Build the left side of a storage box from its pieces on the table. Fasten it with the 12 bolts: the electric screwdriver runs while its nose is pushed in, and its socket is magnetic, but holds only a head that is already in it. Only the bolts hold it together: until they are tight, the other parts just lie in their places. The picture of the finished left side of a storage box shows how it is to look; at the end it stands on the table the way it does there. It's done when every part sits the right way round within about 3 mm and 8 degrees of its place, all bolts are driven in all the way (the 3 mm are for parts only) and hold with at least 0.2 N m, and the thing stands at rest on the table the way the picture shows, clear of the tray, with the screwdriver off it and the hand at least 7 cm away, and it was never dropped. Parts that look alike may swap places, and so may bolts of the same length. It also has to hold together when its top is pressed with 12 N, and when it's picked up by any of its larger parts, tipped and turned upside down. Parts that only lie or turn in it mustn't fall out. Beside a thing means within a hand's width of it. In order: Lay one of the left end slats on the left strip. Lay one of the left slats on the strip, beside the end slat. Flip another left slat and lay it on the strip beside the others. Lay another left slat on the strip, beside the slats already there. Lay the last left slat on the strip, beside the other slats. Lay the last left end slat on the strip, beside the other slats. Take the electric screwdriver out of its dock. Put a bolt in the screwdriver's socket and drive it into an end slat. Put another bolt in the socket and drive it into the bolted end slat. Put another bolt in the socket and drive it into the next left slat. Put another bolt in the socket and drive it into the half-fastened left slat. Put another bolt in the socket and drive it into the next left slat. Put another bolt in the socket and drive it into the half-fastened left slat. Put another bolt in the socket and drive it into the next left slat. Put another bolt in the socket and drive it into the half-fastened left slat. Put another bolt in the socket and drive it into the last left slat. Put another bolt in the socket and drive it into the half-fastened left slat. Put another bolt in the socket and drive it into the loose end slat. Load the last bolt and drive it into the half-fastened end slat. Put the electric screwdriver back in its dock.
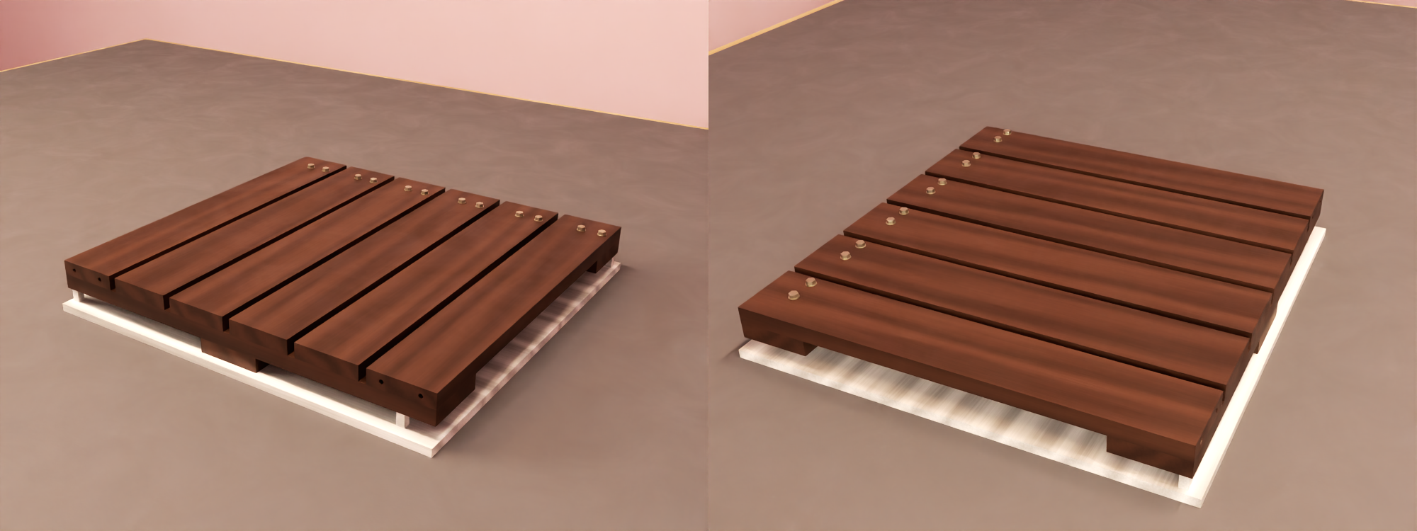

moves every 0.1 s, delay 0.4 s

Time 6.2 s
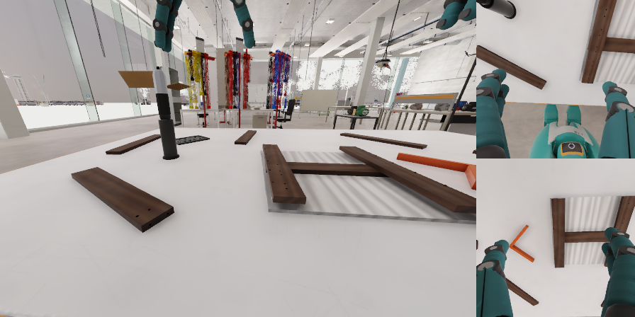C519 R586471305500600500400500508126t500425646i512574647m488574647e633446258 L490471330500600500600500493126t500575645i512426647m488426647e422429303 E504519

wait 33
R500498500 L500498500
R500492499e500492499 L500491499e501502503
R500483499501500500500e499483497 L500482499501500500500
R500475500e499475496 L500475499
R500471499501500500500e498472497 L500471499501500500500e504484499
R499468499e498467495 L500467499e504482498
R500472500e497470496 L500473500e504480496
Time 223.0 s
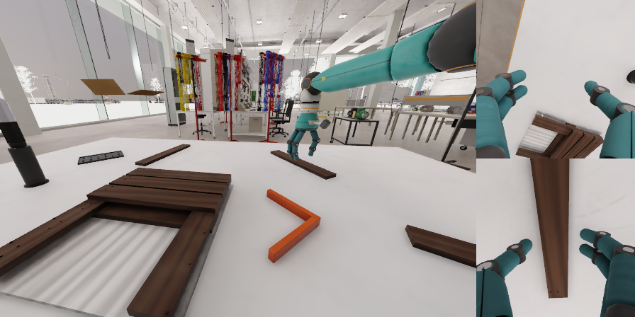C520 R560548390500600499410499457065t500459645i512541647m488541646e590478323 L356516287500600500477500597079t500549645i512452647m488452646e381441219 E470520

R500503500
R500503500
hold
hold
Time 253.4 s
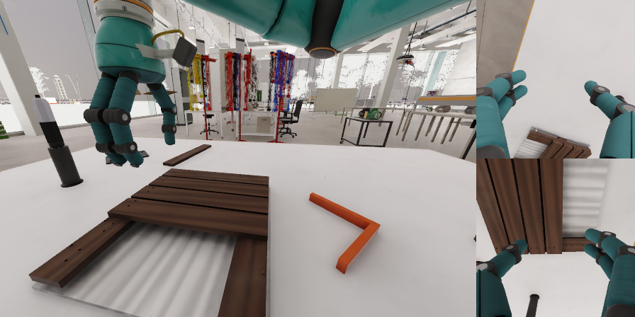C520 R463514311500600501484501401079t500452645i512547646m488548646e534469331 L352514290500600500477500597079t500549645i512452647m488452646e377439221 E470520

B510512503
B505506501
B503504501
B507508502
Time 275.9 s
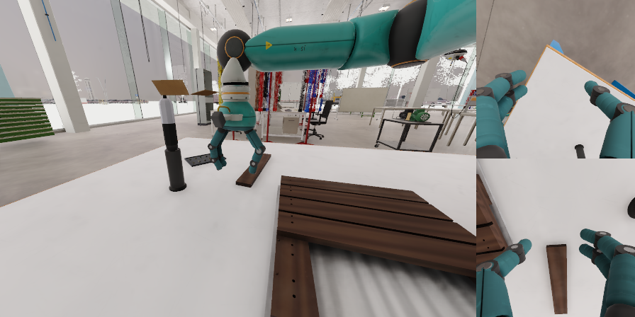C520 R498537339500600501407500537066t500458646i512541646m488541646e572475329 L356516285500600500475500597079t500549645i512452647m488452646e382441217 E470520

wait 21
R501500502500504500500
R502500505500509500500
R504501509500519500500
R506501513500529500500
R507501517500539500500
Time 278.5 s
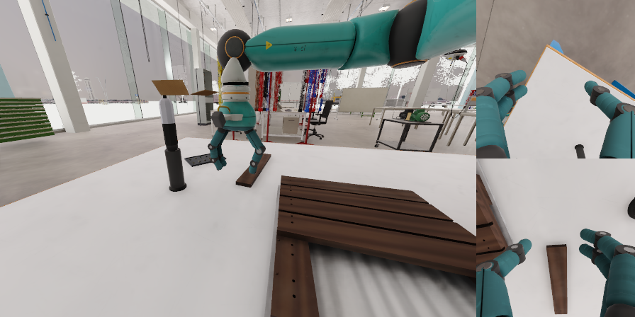C520 R498537339500600501408500538066t500458646i512541646m488541646e572475329 L356516285500600500475500597079t500549645i512452647m488452646e382441217 E470520

R508501520500546500500
R509502521500548500500e502498500
R509502521500549500500
R508502522500549500500
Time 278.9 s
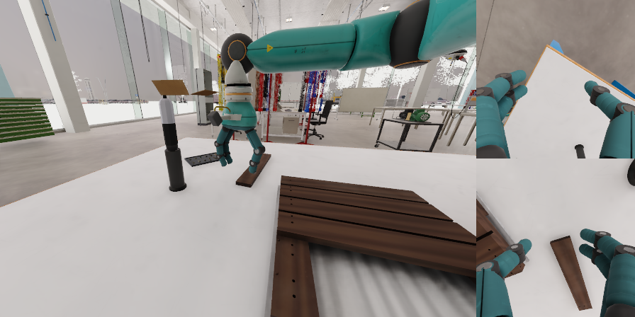C520 R500537343500600501426500567066t500458646i512541646m488541646e573475329 L356516285500600500475500597079t500549645i512452647m488452646e382441217 E470520

R508502522500549500500
R509502521500549499500
R509502521501549499500
R509502522501549500500
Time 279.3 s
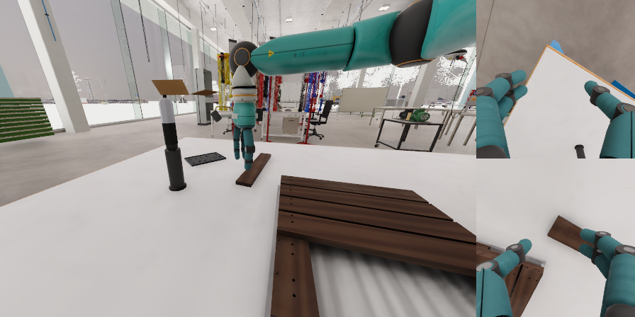C520 R504538352501600500489500599066t500458646i512541646m488541646e574475329 L356516285500600500475500597079t500549645i512452647m488452646e382441217 E470520

R509501522501549500500t500501500i500499500m500499500
R509501522500549500500
R509501522500549500500
R509502521501548499500
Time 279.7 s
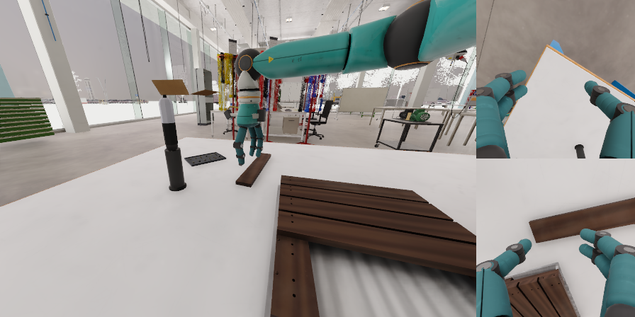C520 R507539362501600500559499581066t500458646i512541646m488541646e574476329 L356516285500600500475500597079t500549645i512452647m488452646e382441217 E470520

R509502521501546499500
R508506517501538500500
R506511512500530500500
R504517507500519500500
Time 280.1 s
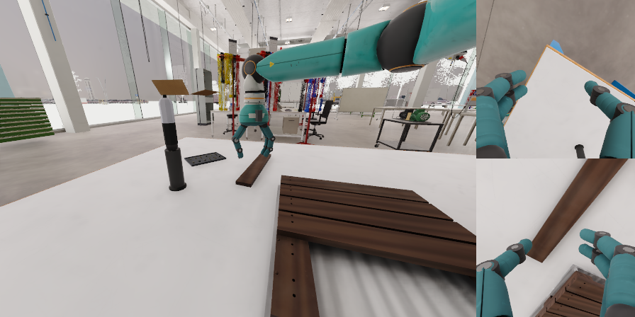C520 R512539372501600499598499520065t500459646i512540646m488540646e572477329 L356516285500600500475500597079t500549645i512452647m488452646e382441217 E470520

R501520504501509500500
R500521502501503499500
R501520501
R501517500500500500500
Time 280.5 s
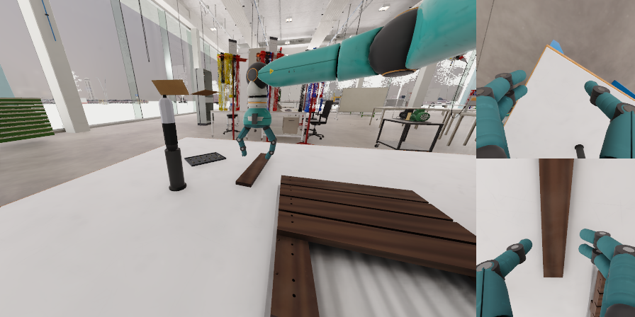C520 R515543378501600499595499467064t500459646i512540646m488540646e570478329 L356516285500600500475500597079t500549645i512452647m488452646e382441217 E470520

R500513499
R500508499
R500504500
R501504500
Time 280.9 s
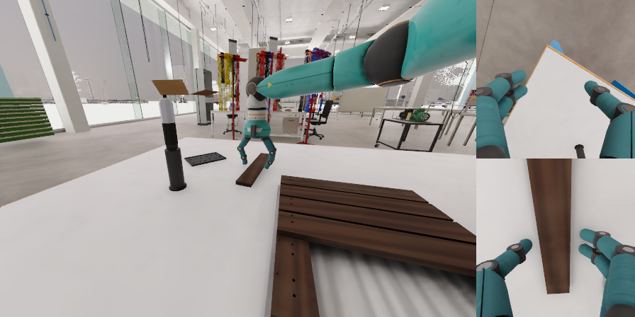C520 R515551379502600499593498463064t500459646i512540646m488540646e568482329 L356516285500600500475500597079t500549645i512452647m488452646e382441217 E470520

hold
hold
Rt500499500
hold
hold
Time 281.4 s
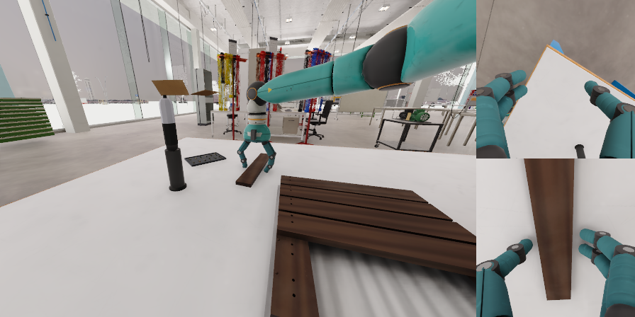C520 R515554379501600500593499463064t500459645i512540646m488540646e568484329 L356516285500600500475500597079t500549645i512452647m488452646e382441217 E470520

Rm500500501
hold
Rt500504500i500497500m500497500
Rt500508500i500494500m500494500
hold
Rt500509499i500494499m500493499
Rt500515497i500490498m500488498
Rt500517496i500488498m500486498
Rt500525493i500481496m500480496
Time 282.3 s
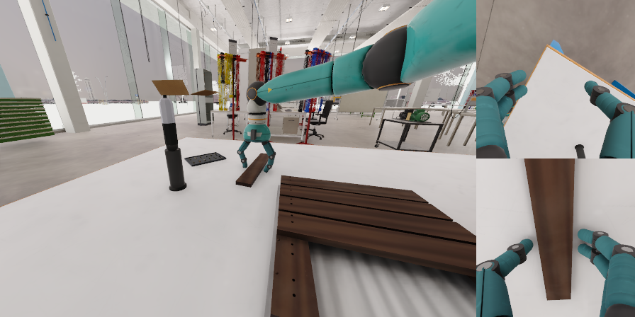C520 R515554379501600500593499463059t500461645i512536646m488538646e568484329 L356516285500600500475500597079t500549645i512452647m488452646e382441217 E470520

hold
Rt500527491i500479495m500479495
Rt500528490i500479494m500479494
R501502499t500530488i500476493m500476493
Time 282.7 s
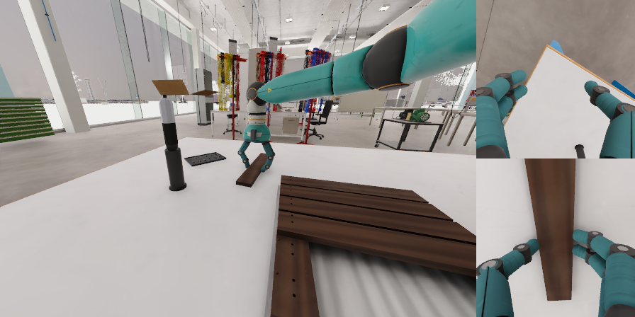C520 R515554379501600500593499463042t500470644i512530645m488530645e568484329 L356516285500600500475500597079t500549645i512452647m488452646e382441217 E470520

Rt500530489
R501499499
R501496500
R500487500
R499479500
R499472501
R500468501
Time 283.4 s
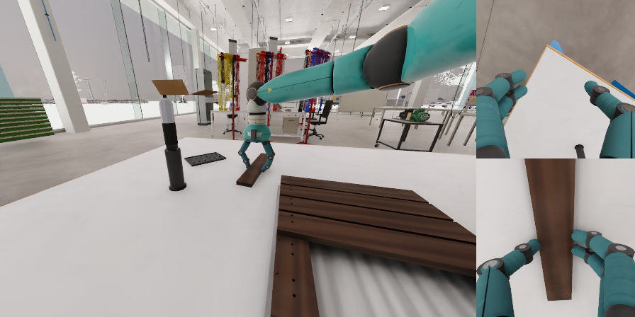C520 R515554379501600500593498463040t500471644i512529646m488529646e568484329 L356516285500600500475500597079t500549645i512452647m488452646e382441217 E470520

R500468501
R500471500
R500478500
R500486500
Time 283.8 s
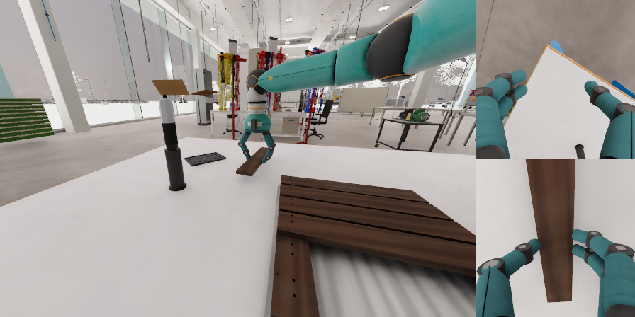C520 R515544379501600500593499463040t500471644i512529646m488529646e569480329 L356516285500600500475500597079t500549645i512452647m488452646e382441217 E470520

R500494499
hold
hold
hold
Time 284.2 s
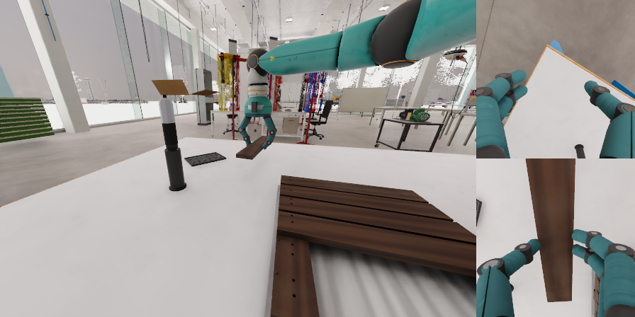C520 R515533379501600500593499463040t500471644i512529646m488529646e570475329 L356516285500600500475500597079t500549645i512452647m488452646e382441217 E470520

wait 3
B496498498
B488493492
B476487484
B465481477
B456477472
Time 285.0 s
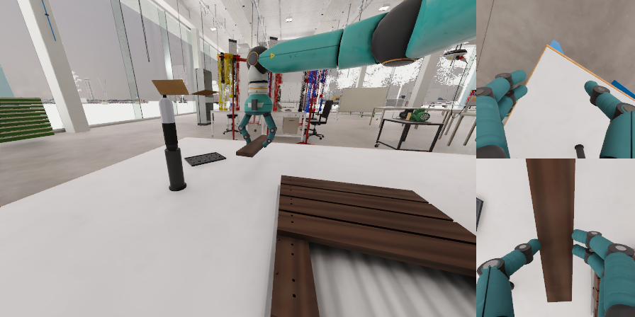C520 R515532379501600499593498463040t500471644i512529646m488529646e570474329 L356516285500600500475500597079t500549645i512452647m488452646e382441217 E470520

Ri500475492 B450474468
B446472465
R500499500 B444471464
B444471464
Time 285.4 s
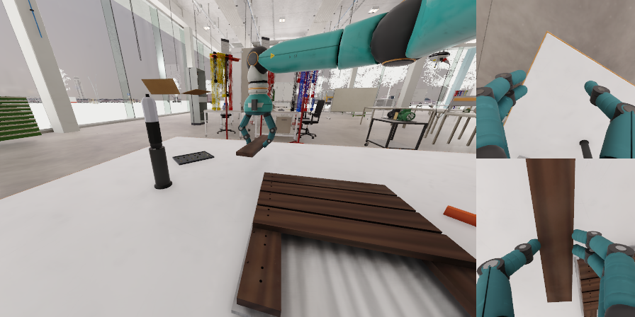C521 R520534378502600499592498461040t500471644i512529646m488529646e574476327 L359518288500600500478500598079t500549645i512452647m488452646e384443219 E470520

B447473466
B453476470
B461480475
B470484480
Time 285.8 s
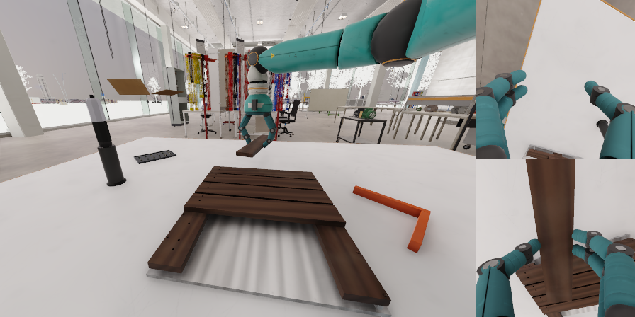C519 R521535375502600499592498461040t500471644i512529646m488529646e575477324 L360519284500600500478500598079t500549645i512452647m488452646e385444215 E470520

B481489487
B492495494
hold
hold
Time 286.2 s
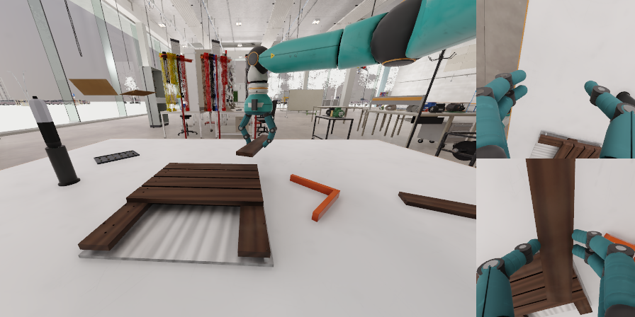C520 R519531378501600500592499461040t500471644i512529646m488529646e572473328 L359515288500600500478500597079t500549645i512452647m488452646e382440219 E470520

hold
hold
hold
hold
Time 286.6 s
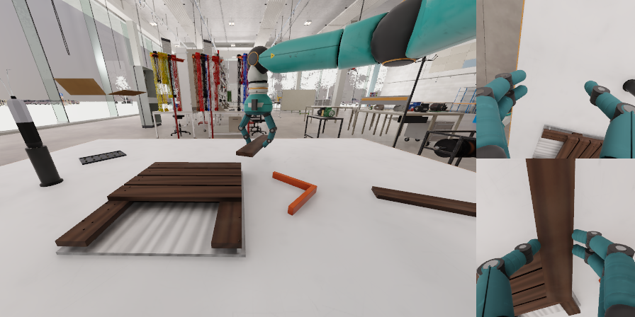C519 R514532381501600500592499462040t500471644i512529646m488529646e569474330 L355516288500600500476500597079t500549645i512452647m488452646e380441219 E470520

hold
hold
hold
hold
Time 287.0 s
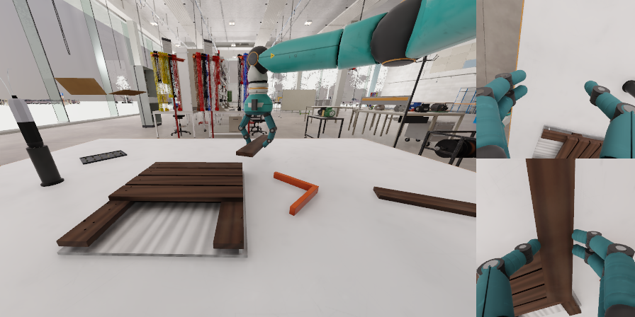C519 R515532380501600499592498462040t500471644i512529646m488529646e569474330 L355516288500600500477500597079t500549645i512452647m488452646e380441219 E470520

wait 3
R499500498500499500500
R496500494500496500500
R492500488500491500500
R486500479500484500500
R481500471500478500500
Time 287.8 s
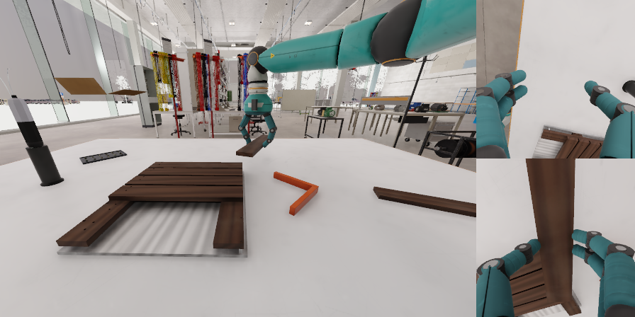C519 R515532380501600499592498462040t500471644i512529646m488529646e569474330 L355516288500600500477500597079t500549645i512452647m488452646e380441219 E470520

R478500465500474500500
R476499461499471500500
R474498459499470500500
R473497459499470501500
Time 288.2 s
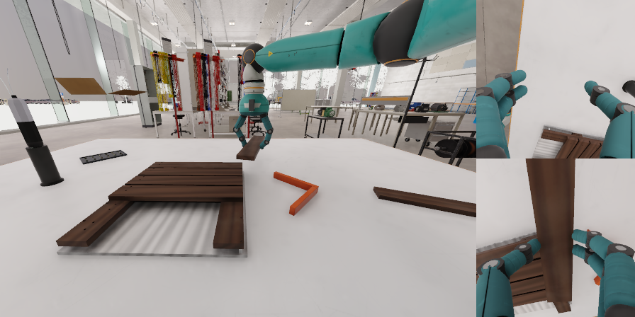C519 R510532373501600500598499479040t500471644i512529646m488529646e570474330 L355516288500600500477500597079t500549645i512452647m488452646e380441219 E470520

R473498458499470501500
R473498459499470500500t500529489
R474498460500470500500
R475498461500470500500
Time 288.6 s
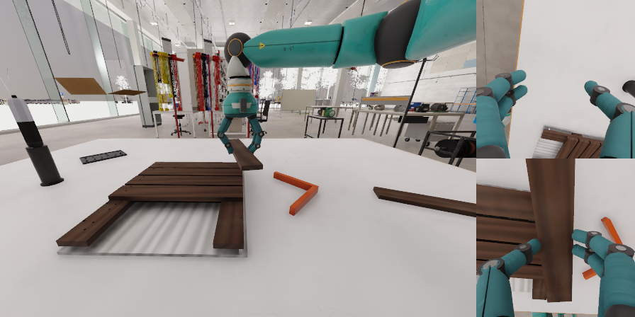C519 R500532356502600500597498522040t500471644i512529646m488529646e569475330 L355516288500600500477500597079t500549645i512452647m488452646e380441219 E470520

R475499461499470500500
R474499461499470501500
R474499460499470501500
R475499461499471500500
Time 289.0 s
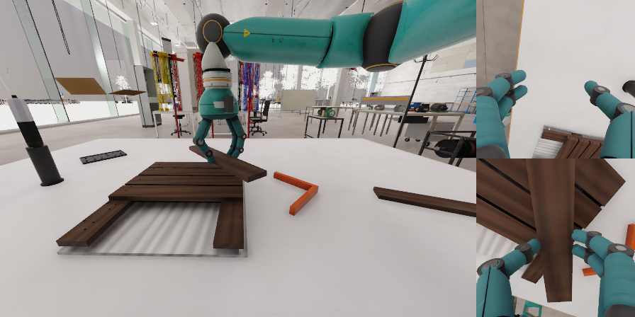C519 R488531339501600500577499563040t500471644i512529646m488529646e563476331 L355516288500600500477500597079t500549645i512452647m488452646e380441219 E470520

R478499466500475500500
R482500472500480500500
R488500481499486501500
R493500489499492501500
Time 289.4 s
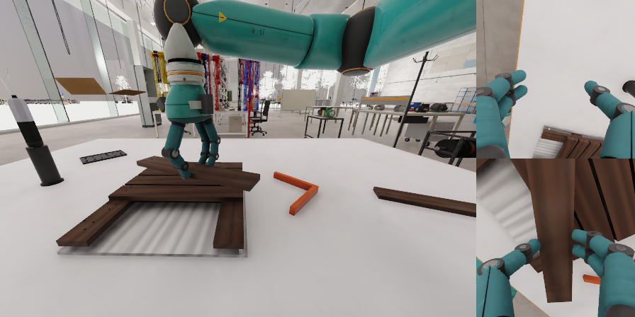C519 R477530321501600500541500591040t500471644i512529646m488529646e552477331 L355516288500600500477500597079t500549645i512452647m488452646e380441219 E470520

R497500496500496500500
R499500499500499500500
hold
hold
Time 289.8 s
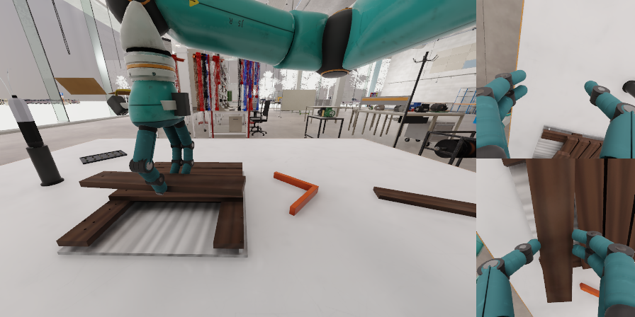C519 R470530311501600500516500599040t500471644i512529646m488529646e542478330 L355516288500600500477500597079t500549645i512452647m488452646e380441219 E470520

hold
hold
hold
hold
hold
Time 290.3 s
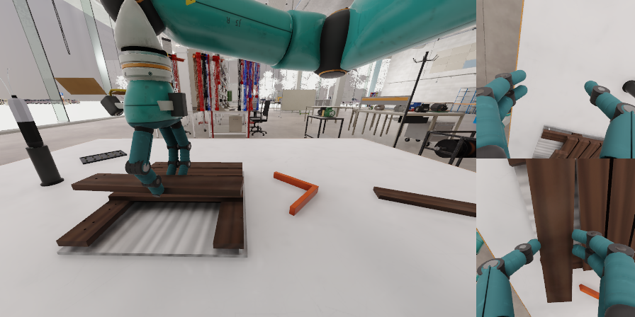C519 R470531310501600500514500599040t500471644i512529646m488529646e541479330 L355516288500600500476500597079t500549645i512452647m488452646e380441219 E470520

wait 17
R499503500
R499507501501500500500
R499513501
R499518500501501501500
R498521500
R498520499
R500517500501500500500
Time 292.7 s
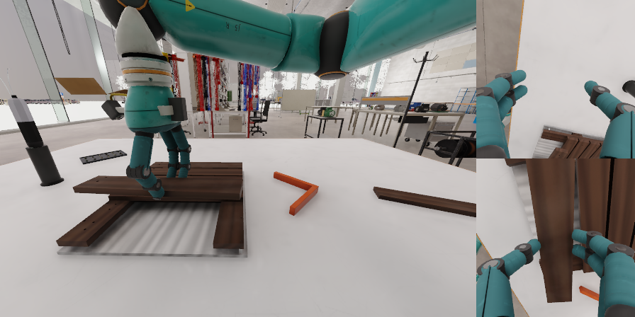C519 R469533310501600500514499599040t500471644i512529646m488529646e541479330 L355516288500600500477500597079t500549645i512452647m488452646e380441219 E470520

R500513500
R500510500
R500507500
R499505500
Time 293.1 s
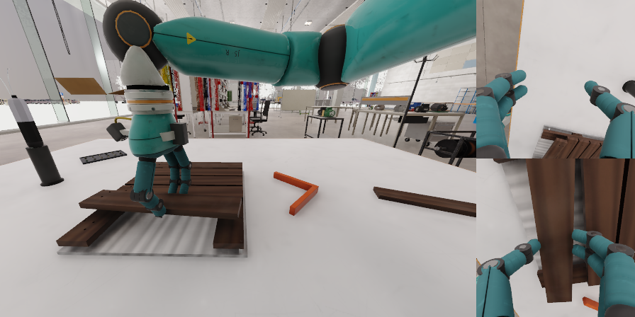C519 R469541310500600501515499599040t500471644i512529646m488529646e541484329 L355516288500600500477500597079t500549645i512452647m488452646e380441219 E470520

R499504500
Rt500529490
R500501500
hold
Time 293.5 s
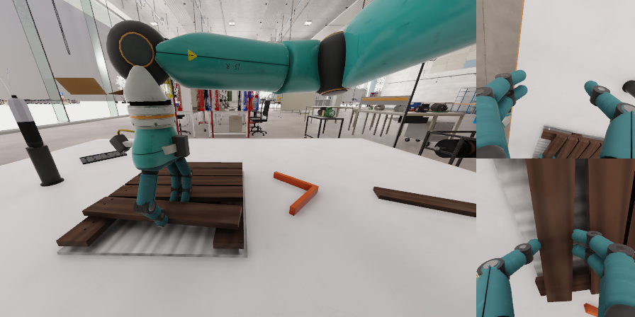C519 R469546310500600502515498599040t500471644i512529646m488529646e541486329 L355516288500600500477500597079t500549645i512452647m488452646e380441219 E470520

Rt500529489i500475491
hold
hold
hold
